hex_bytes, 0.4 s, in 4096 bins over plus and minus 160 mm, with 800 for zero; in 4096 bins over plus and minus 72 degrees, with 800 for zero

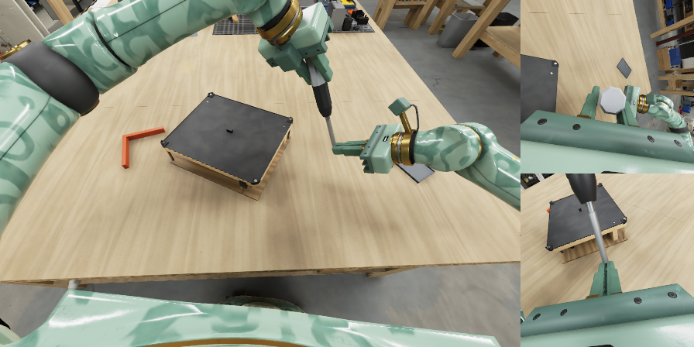R 195 384 324, -66 58 48, 58 -1 82, 3. L 115 229 382, 64 75 17, 71 -49 -50, 28. Base. Camera 1276, 0 84 55, 100 0 0

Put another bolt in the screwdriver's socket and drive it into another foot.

782800819800800800F72800800800800800800FFF800800800
